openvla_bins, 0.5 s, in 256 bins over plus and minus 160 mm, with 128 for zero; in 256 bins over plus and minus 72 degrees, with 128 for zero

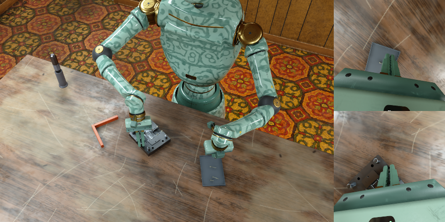R -115 145 1489, 9 92 38, -99 13 -8, 6. L 206 186 1430, -2 46 89, 99 -11 7, 2. Base. Camera 1279, -2 -63 -77

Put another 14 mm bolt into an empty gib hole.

128 128 128 128 128 128 49 114 113 127 139 81 73 1 128 128 128
